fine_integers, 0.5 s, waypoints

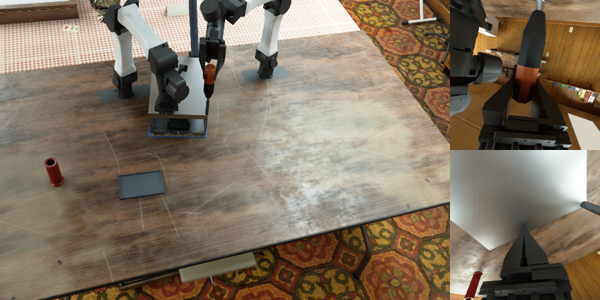R 303 -151 893, 7 11 -99, 48 87 14, 0. L 350 -50 1067, 88 -34 -34, 36 93 0, 34. Camera 1401 -410 2071, -58 25 -78, 29 95 9
30301,-15143,89263,7698,29937,1990,0,34983,-5037,106674,3556,18869,-2456,3380

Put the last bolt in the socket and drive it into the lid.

30299,-15144,89263,7710,29907,1989,0,35009,-5038,106674,3547,18887,-2448,2314
